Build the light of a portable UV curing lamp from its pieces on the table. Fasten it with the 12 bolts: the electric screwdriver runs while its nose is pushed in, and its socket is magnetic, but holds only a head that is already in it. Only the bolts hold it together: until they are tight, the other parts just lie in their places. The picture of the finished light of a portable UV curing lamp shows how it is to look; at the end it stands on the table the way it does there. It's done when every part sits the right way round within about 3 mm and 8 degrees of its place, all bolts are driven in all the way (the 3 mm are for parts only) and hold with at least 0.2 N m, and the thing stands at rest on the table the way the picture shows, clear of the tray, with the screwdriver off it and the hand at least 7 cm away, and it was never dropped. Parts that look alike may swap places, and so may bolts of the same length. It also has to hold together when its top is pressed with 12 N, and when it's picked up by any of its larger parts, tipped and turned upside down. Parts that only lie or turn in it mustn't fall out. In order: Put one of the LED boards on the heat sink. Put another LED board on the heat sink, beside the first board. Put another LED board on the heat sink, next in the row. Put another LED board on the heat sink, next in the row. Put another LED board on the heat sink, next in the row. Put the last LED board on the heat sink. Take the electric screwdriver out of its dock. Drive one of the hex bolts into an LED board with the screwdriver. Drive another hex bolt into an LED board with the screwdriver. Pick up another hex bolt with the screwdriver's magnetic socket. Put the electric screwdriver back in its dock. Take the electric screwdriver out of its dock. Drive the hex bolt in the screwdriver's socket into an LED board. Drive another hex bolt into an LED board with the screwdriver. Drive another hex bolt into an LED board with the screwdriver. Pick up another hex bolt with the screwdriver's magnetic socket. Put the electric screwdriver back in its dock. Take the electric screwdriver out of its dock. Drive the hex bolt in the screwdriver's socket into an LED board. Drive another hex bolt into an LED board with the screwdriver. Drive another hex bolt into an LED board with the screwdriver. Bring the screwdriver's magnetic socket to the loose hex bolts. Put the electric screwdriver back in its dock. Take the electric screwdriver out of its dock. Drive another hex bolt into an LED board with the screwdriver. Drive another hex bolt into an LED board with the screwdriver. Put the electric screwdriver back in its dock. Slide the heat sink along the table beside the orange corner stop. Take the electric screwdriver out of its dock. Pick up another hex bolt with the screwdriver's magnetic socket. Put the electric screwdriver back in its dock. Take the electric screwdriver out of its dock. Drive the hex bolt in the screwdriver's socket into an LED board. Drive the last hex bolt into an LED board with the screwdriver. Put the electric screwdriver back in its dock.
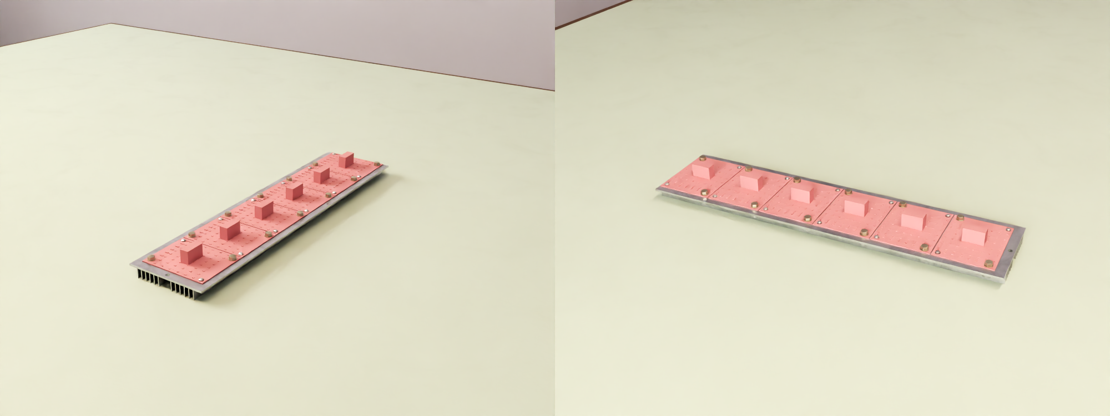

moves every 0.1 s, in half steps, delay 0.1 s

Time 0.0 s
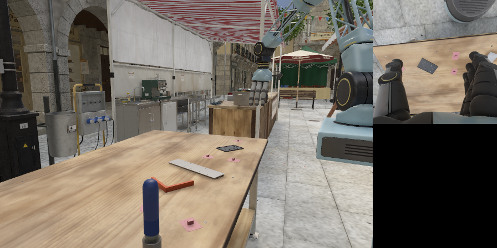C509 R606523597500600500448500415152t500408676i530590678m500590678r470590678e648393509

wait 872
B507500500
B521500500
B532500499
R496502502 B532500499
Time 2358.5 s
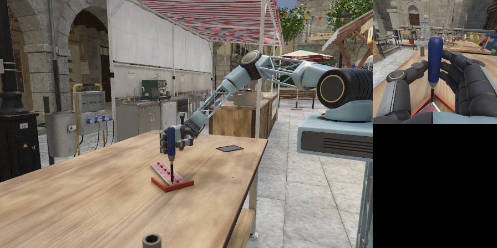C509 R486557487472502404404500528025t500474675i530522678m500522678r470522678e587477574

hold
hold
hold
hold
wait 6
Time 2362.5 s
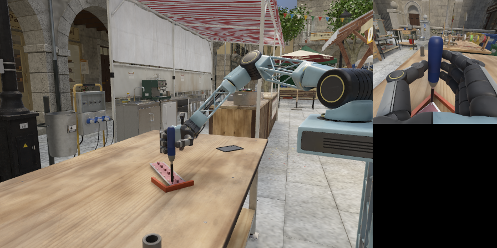C509 R486557487472502404404500528025t500474675i530522678m500522678r470522678e587477574

hold
hold
hold
hold
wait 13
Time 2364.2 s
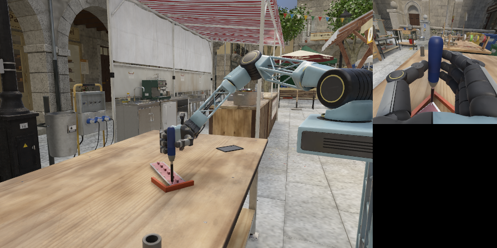C509 R486557487472502404404500528025t500474675i530522678m500522678r470522678e587477574

hold
hold
hold
hold
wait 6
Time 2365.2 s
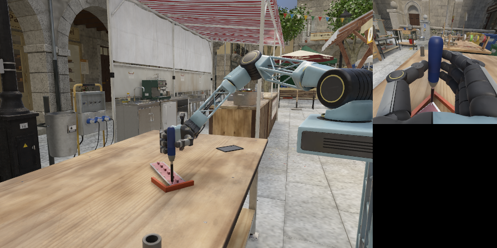C509 R486557487472502404404500528025t500474675i530522678m500522678r470522678e587477574

hold
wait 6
R502500501
R501502503
R502502504
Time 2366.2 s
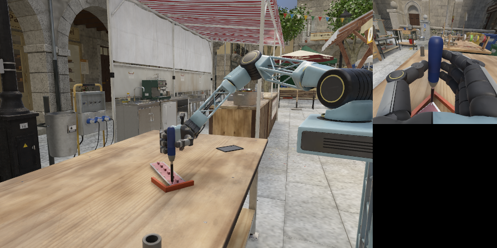C509 R486558487472502404404500528025t500474675i530522678m500522678r470522678e587477574

R502504504
R502504504
R501504503
R500504500
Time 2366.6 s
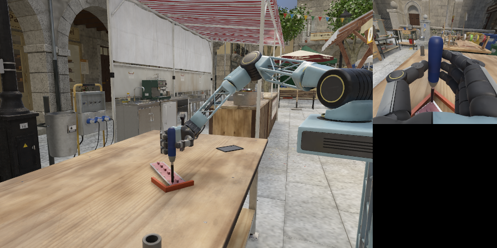C509 R486559488472502404404500528025t500474675i530522678m500522678r470522678e588478574

R501506498
R500506500
R500498500
hold
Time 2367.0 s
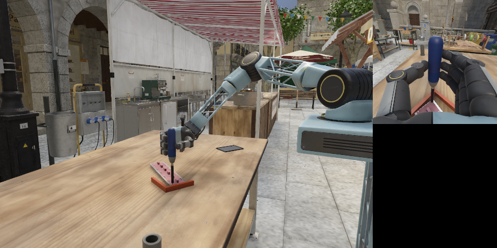C509 R486559488472502404404500528025t500474675i530522678m500522678r470522678e587479575

hold
hold
hold
hold
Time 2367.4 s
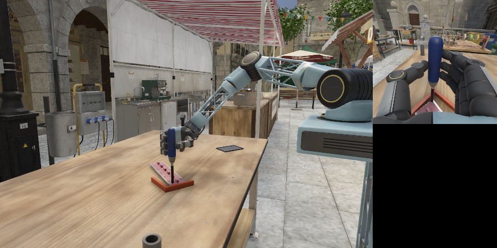C509 R486559488472502404404500528025t500474675i530522678m500522678r470522678e587479574

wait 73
Rr500485495
hold
hold
hold
hold
hold
hold
hold
hold
hold
hold
hold
hold
hold
hold
hold
hold
hold
hold
hold
hold
hold
hold
hold
hold
hold
hold
hold
hold
hold
hold
hold
hold
hold
hold
hold
hold
hold
hold
hold
hold
hold
hold
hold
hold
hold
hold
hold
hold
hold
hold
hold
hold
hold
hold
hold
hold
hold
hold
hold
hold
hold
hold
Ri500487496
hold
hold
hold
hold
Ri500486495m500486495
hold
hold
hold
hold
hold
hold
hold
hold
hold
hold
R502498501
R500496500
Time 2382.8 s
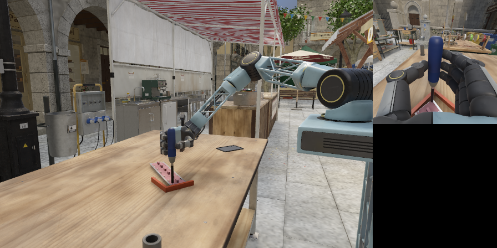C509 R486559488472502404404500528025t500474675i530523678m500522678r470522678e587479574

hold
hold
R501500498
R503502499
R500504500
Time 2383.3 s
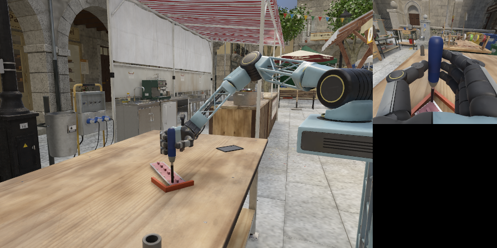C509 R486559488472502404404500528025t500474675i530523678m500522678r470522678e587478574

R500504500
R500504500
hold
R500502500
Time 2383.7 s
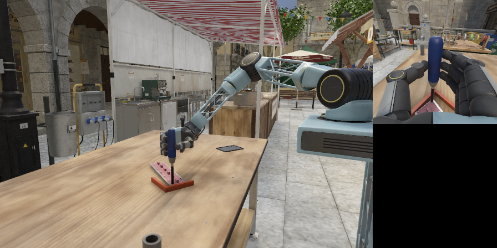C509 R486560488472502404404500528025t500474675i530523678m500522678r470522678e587479575

R500502500
R500498500
hold
hold
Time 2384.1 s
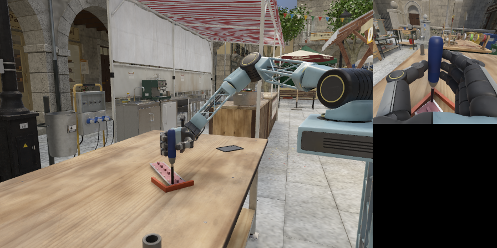C509 R486560488472502404404500528025t500474675i530523678m500522678r470522678e587479575

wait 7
R500500500
R500502500r500484494
R502506501
R502508501
R500506500
hold
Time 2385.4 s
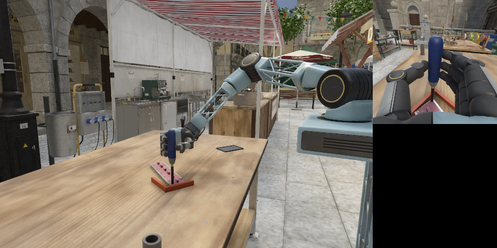C509 R486561488472502404404500528025t500474675i530522678m500522678r470522678e587480575

R500504500
hold
R500506500
hold
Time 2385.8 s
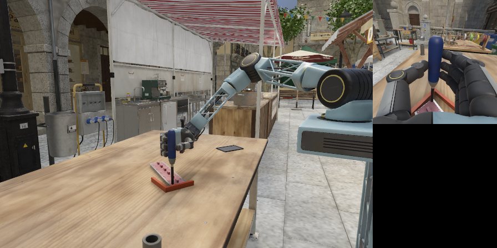C509 R486561488472502404404500528025t500474675i530523678m500522678r470522678e587480575

hold
hold
R502506501
hold
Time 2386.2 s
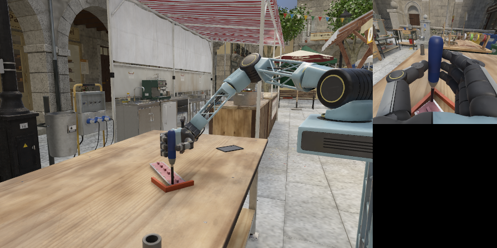C509 R486561488472502404404500528025t500474675i530523678m500522678r470522678e587480575

hold
hold
R499506502
hold
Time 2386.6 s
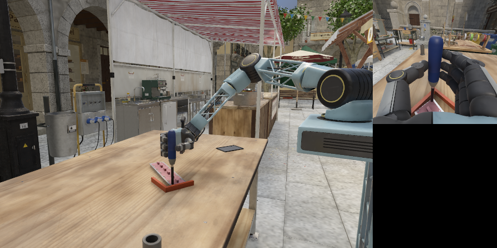C509 R486561488473502404404500527025t500474675i530522678m500522678r470522678e587481575

hold
hold
R500506500
hold
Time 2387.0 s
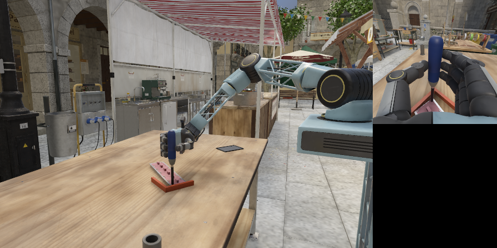C509 R486561488473502404404500527025t500474675i530523678m500522678r470522678e587481575

hold
hold
R500506500
hold
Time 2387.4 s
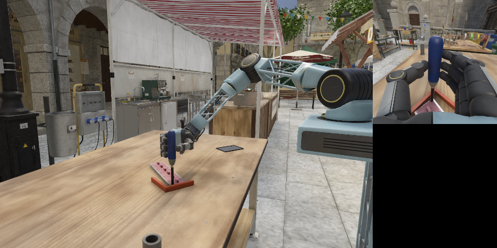C509 R486562488473502404404500527025t500474675i530523678m500522678r470522678e587481575

hold
R502506501
hold
hold
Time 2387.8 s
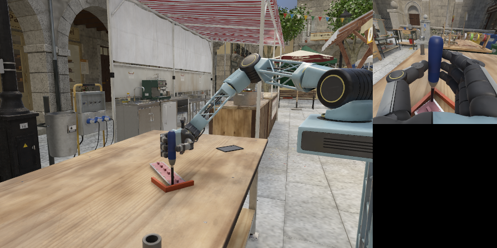C509 R486562488473502404404500527025t500474675i530522678m500522678r470522678e587481575

R499506502
hold
R500506500
Ri500485495
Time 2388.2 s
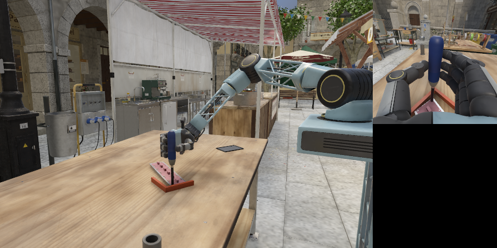C509 R486562488473502404404500527025t500475675i530524678m500523679r470523679e587481575

R499506502t500523491i500483494m500483494r500482493
Rm500484495
hold
R500508500i500485495m500485495
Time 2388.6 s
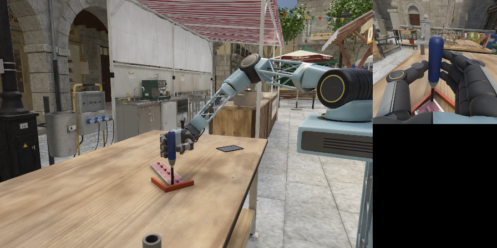C509 R486562488473502404404500527025t500474675i530523678m500523678r470522678e587481575

hold
R499506502
hold
hold
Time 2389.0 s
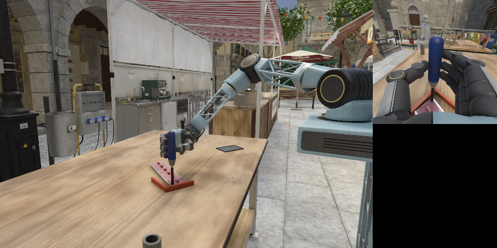C509 R486562488473502404404500527025t500474675i530523678m500523678r470522678e587481575

hold
R502508501
hold
R499506502
